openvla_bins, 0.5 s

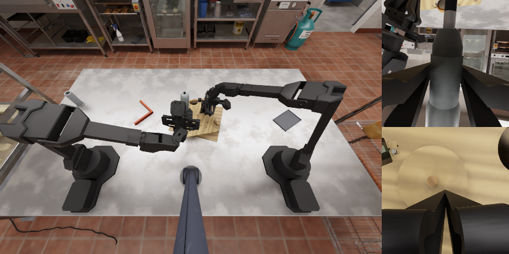R 63 -87 743, -34 44 83, 9 -86 50, 0. L -24 -81 571, 17 -68 71, -98 -14 10, 29. Head 0 60. Camera 1412, 0 -50 -87

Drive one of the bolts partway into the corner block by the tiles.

128 128 128 128 128 128 0 127 129 130 127 128 127 75 128 128
